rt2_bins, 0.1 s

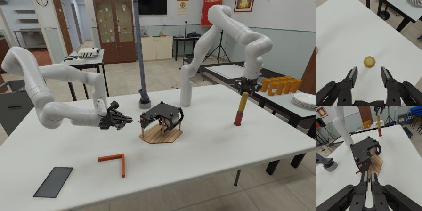R 472 -167 967, -32 85 -42, 94 22 -26, 6. L 432 540 1015, -35 35 -87, 71 71 0, 55. Camera 1146 -181 1410, -85 22 -49, 25 97 -1

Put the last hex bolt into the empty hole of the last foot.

0 122 143 132 140 123 130 255 128 128 128 128 128 128 92
